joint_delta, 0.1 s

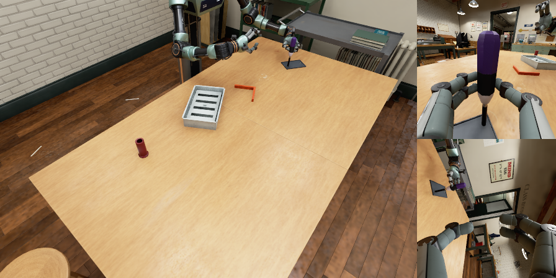R joints 19 24 93 108 -69 -60, 583 -155 314, 35 94 4, 11 -8 99, 40, tips 0 -29 129, 12 28 131, -12 28 131. L joints 21 22 60 109 -69 -7, 630 224 130, 52 -85 -6, -86 -52 -1, 24, tips 0 21 145, 12 -21 146, -12 -21 146. Torso joints 691. Base. Camera 1211 -1306 877, -45 52 -72, 76 65 -1

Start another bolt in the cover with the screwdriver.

R500500499500500500501t500500500i500500500m500500500 L603493343463363448486t500477491i500516495m500518493 B500500500
